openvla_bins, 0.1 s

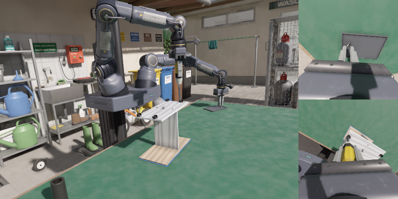R 143 -123 930, 7 97 22, 5 22 -97, 33. L 545 31 1482, 5 96 26, -90 16 -41, 12. Base. Camera 436, -7 -97 -23

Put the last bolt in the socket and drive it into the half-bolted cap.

128 128 128 128 128 128 0 128 130 129 128 128 128 27 128 128 128
